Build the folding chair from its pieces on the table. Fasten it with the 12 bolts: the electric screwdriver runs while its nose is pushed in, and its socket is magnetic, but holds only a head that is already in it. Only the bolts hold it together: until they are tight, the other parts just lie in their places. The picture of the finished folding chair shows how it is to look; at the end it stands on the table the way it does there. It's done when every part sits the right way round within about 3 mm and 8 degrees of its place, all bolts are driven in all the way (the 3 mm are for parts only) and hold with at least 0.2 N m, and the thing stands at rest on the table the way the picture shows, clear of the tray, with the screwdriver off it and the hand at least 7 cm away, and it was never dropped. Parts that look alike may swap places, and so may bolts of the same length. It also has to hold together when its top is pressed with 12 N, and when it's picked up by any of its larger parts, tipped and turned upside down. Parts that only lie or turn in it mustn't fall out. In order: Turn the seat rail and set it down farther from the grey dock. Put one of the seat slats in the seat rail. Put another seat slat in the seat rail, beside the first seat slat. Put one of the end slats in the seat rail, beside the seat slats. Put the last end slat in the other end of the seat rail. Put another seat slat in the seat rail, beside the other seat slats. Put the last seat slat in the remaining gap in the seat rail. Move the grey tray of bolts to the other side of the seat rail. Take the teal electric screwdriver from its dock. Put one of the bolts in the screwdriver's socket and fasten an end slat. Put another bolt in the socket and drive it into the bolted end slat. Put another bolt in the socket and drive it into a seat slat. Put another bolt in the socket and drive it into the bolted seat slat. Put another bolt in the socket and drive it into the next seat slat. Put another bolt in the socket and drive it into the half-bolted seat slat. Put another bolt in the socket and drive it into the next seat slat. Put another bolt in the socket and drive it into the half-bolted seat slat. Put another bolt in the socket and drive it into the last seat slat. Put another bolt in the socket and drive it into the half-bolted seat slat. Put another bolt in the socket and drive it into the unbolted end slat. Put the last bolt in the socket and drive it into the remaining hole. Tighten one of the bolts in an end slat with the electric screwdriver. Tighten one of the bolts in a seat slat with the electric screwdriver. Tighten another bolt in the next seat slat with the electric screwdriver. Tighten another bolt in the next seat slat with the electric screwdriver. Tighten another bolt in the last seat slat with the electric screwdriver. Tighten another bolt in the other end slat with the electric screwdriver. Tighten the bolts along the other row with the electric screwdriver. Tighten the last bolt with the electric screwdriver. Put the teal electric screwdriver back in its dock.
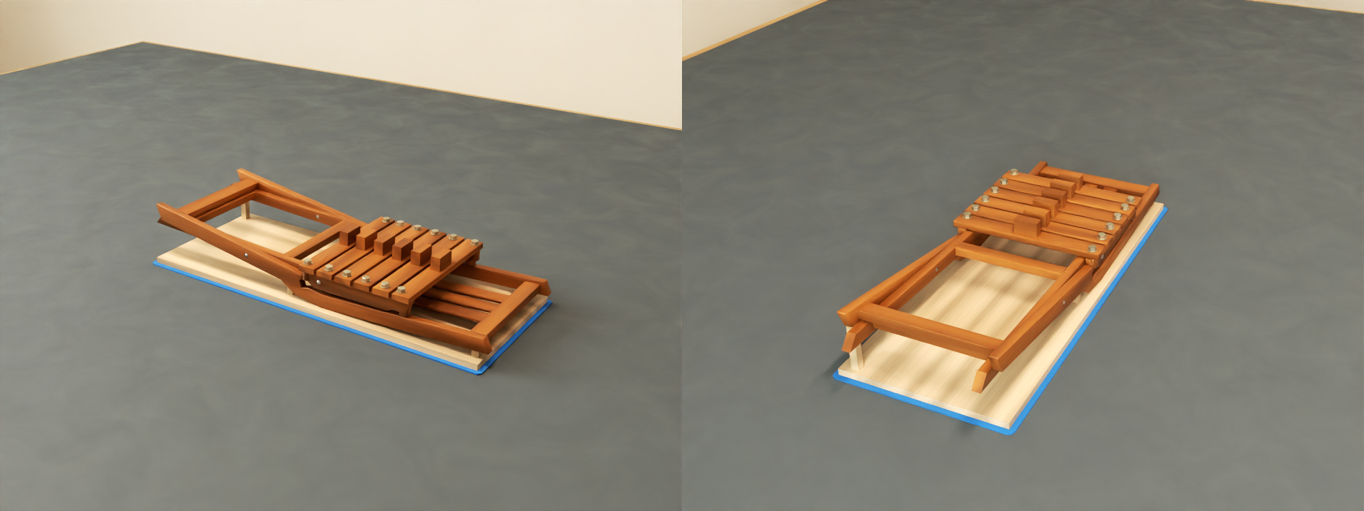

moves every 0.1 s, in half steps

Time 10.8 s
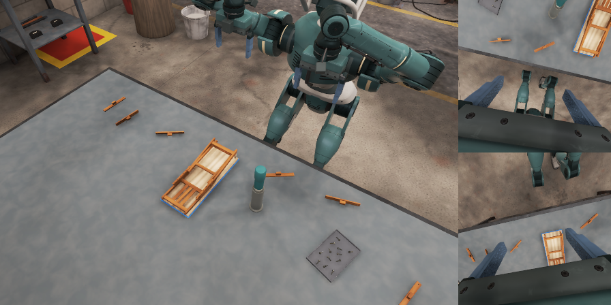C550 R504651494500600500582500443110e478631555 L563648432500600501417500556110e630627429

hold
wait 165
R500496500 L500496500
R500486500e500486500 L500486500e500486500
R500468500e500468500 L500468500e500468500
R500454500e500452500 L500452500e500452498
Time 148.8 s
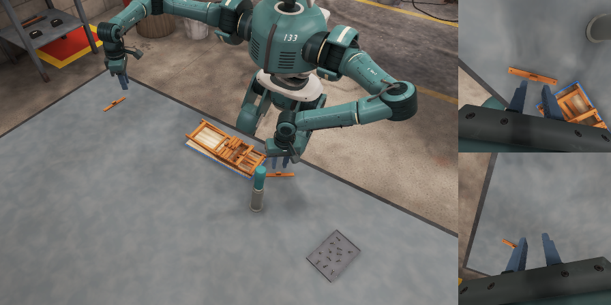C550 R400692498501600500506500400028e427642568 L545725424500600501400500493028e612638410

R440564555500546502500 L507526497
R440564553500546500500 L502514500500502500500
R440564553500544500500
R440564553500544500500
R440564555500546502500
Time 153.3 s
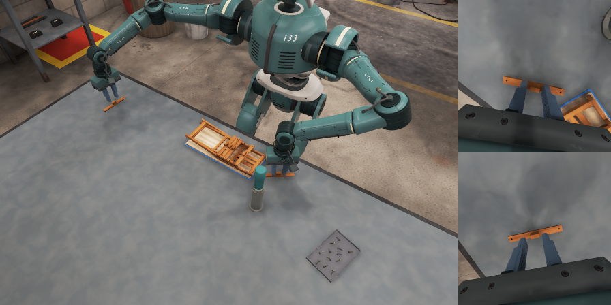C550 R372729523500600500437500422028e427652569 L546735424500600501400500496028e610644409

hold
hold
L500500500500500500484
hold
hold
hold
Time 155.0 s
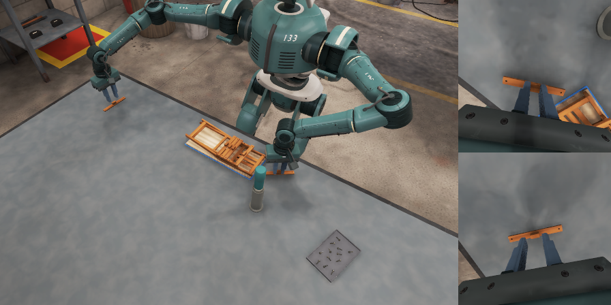C550 R372729523500600500437500422028e427652569 L545731424500600501400500495017e611642409

L478440512500484498500
L464436520500476498500e469464501
L450440530500466500500
L437454538500456500500
L427470544500448500500
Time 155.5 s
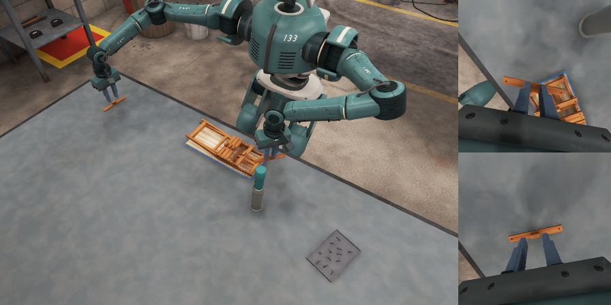C550 R372729523500600500437500422028e427652569 L535716430501600500405501470017e601635409

L421486547500444500500
L416496550500440500500e401490509
L418504549500442502500
L425512544500448502500
L442518533502458502500
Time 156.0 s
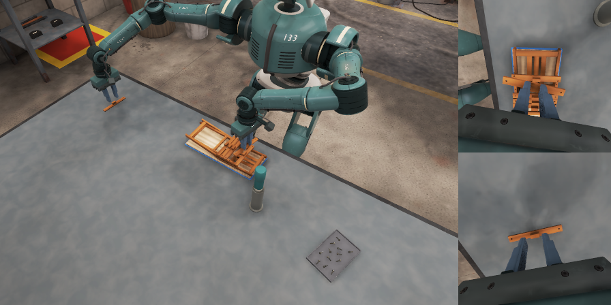C550 R372729523500600500437500422028e427652569 L514716442501600500431501427017e577633412

L459522523502470502500
L477522514500482500500
L491518507
L498512502
L500506498500500502500
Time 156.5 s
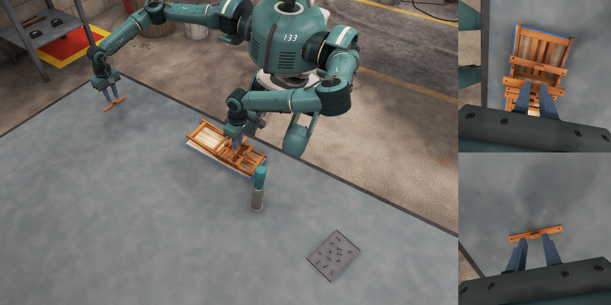C550 R372729523500600500437500422028e427652569 L508721446501600500443501418017e569636414

hold
hold
hold
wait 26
L500504500
L500510500
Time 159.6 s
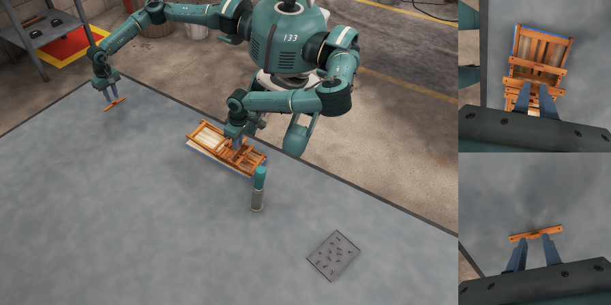C550 R372729523500600500437500422028e427652569 L508721446500600500443500418017e570637414

L500516500
L500518500
L500520500
L500518500
L500514500e493500503
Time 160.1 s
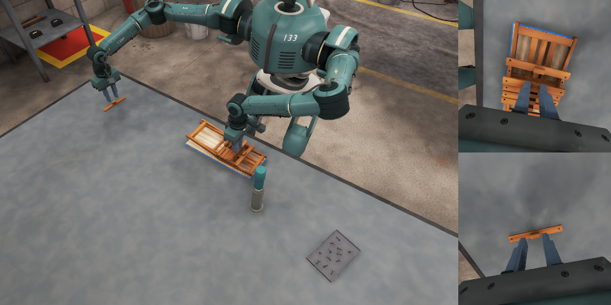C550 R372729523500600500437500422028e427652569 L508726446501600500443500418017e569639414

L500508500
L500504502
hold
L500502500
hold
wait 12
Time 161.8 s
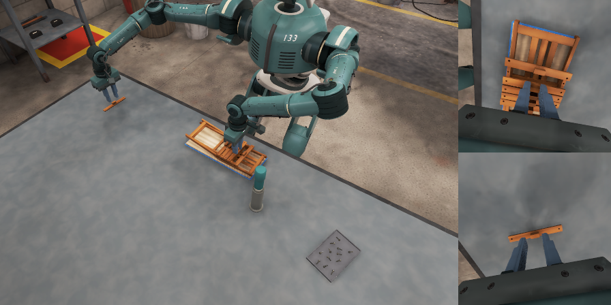C550 R372729523500600500437500422028e427652569 L508727446500600500443500418017e568639414

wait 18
L500500500500500500515
L500500500500500500509
hold
hold
hold
R500504500 L500494500
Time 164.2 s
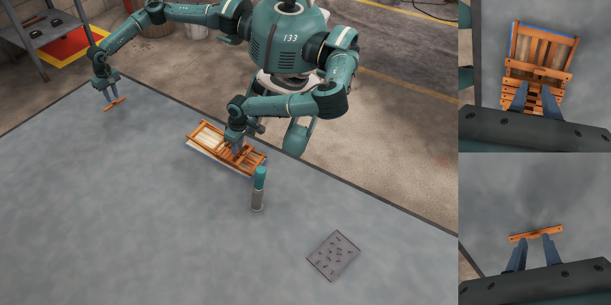C550 R372729523500600500437500422028e427652569 L508727446500600500443500418026e568639414

R500508500 L500484500
R500514500 L500466500
R498518500 L500448500
R498522500 L500428500
R500522500 L500414500
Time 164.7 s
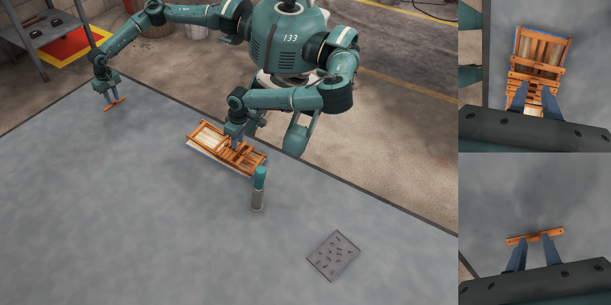C550 R372732523500600500437500422028e427653568 L508716446500600500443500418026e571634414

R500516500 L500402500
R500510500 L500396500
L500394500
R500502500500500500484 L500394500e518448515
L507402497
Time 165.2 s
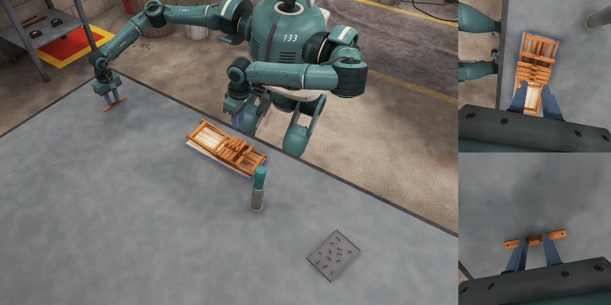C550 R372735523500600500437500422026e427654567 L508689446500600500443500418026e576621416

L514410492
L530430479
L548450468
R500500500500500500495 L567472453
L579488445e589508489
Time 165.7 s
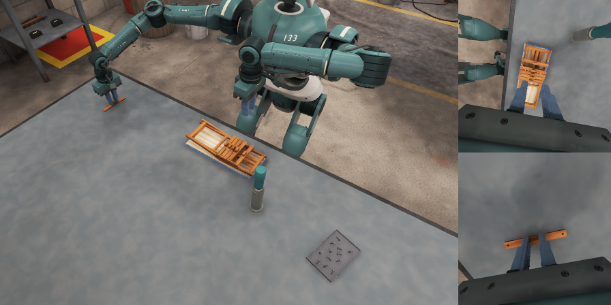C550 R372735523500600500437500422017e427654567 L518673440500600501443500418026e590616416

L588498438
L590500438
L588502438
L586500440
L588500440e589528515
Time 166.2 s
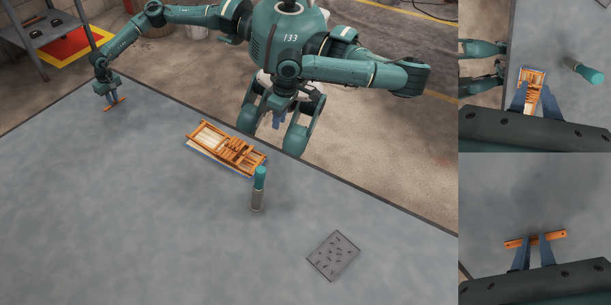C550 R372735523500600500437500422017e427654567 L540672424499600501443501418026e615623415

Re498494498 L589502440
L585504444
L579510445
L567528453
L551546464
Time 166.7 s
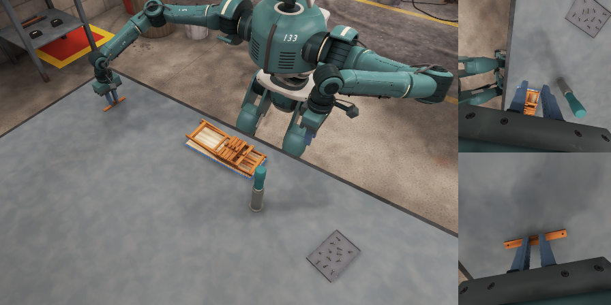C550 R372735523500600500437500422017e426653567 L562675410499600501443501418026e635632421

L530570479
L514588490
L505602497e506524499
L500604500
L498594500
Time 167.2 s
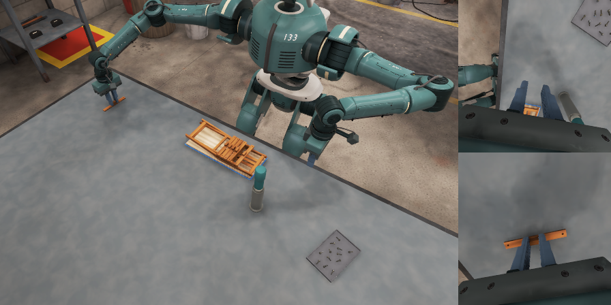C550 R372735523500600500437500422017e426653567 L566698407500600501443501418026e640640421

L500582500
L500560500
L500540500
L500520500
hold
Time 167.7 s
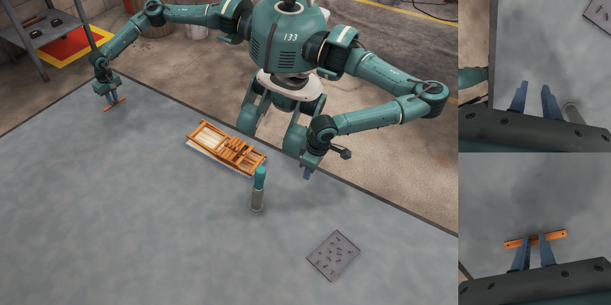C550 R372735523500600500437500422017e426653567 L566712407500600501443501418026e639644420

hold
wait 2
R500498500
R500492500
R504482499
R511472494
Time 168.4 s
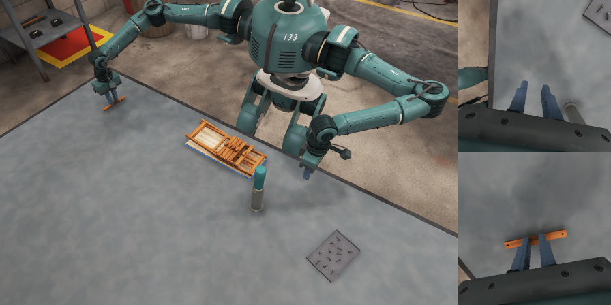C550 R372733523500600500437500422017e427652568 L566712407500600501443501418026e639644420

R525462484
R545456475
R561454466500498500500
R576454458
R585456452
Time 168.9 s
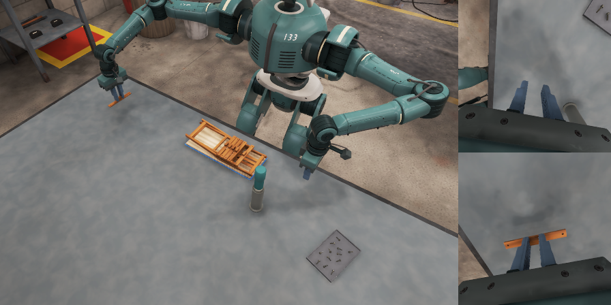C550 R385722516500600500438500422017e429649574 L566712407500600501443501418026e639644420

R590460449
R590466447500498498500
R592476447
R595486445
R595494443
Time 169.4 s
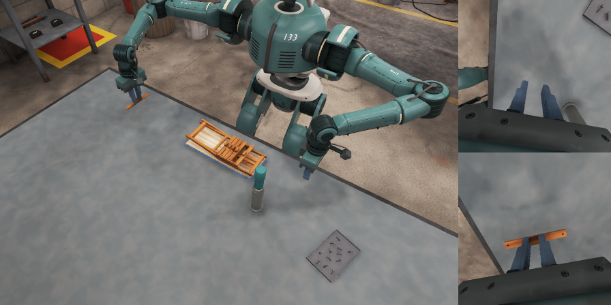C550 R408714503500600500438500421017e428648574 L566712407500600501443501418026e639644420

R597498444500498498500e489488459
R595500445
R597500446
R597502446500498500500
R597500444e492488432
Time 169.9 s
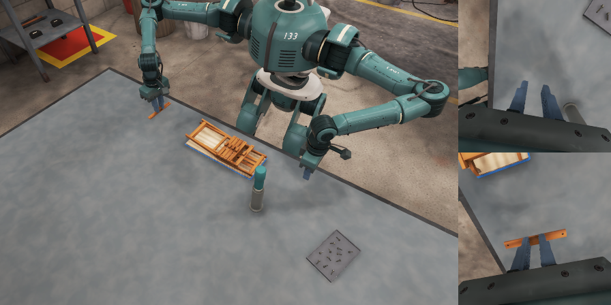C550 R433714488500600500439500421017e425646561 L566712407500600501443501418026e639643420

R595500445
R593498445
R597500446e503488413
R596502448500498498500
R597500444
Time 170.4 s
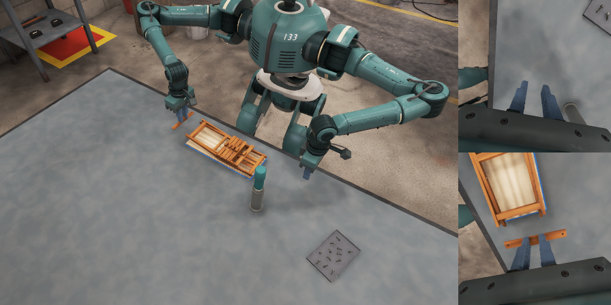C550 R458714474500600501440500420017e426643539 L566712407500600501443501418026e639644420

R597500444498498500500
R597500444498498500500e531494402
R595500445
R595500445
R597502446
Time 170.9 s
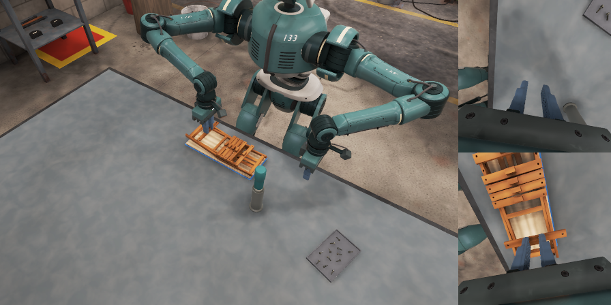C550 R484714459500600501441500419017e434642513 L566712407500600501443501418026e639644420

R595504445500498500500
R592506447
R583508452498498500500
R572514458
R554520469e544508459
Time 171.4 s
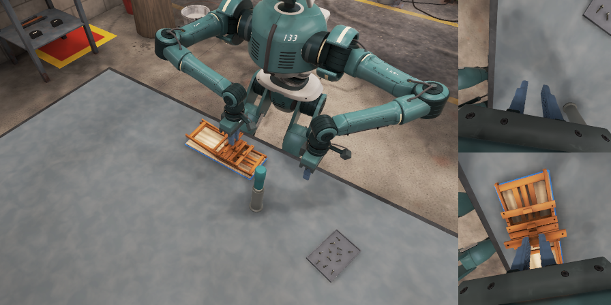C550 R506716446500600500442500418017e450645493 L566712407500600501443501418026e639644420

R536520480
R516518491
R505514497
hold
hold
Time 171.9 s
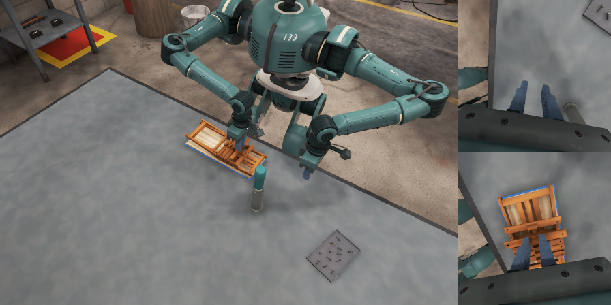C550 R511720444500600500442500419017e454647489 L566712407500600501443501418026e639644420

hold
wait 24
R500502500
R500506498
R502512498
R504516499
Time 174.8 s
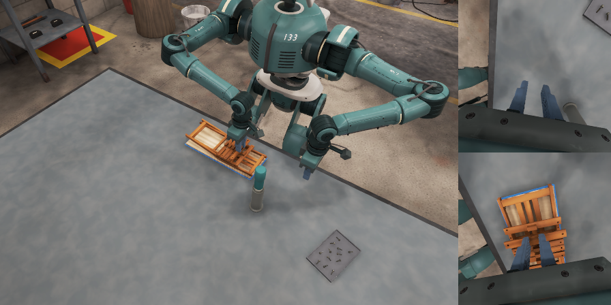C550 R511722443500600500442500418017e455648489 L566712407500600501443501418026e639644420

R502518498
R502520498
R500518500
R500512500
R500508500
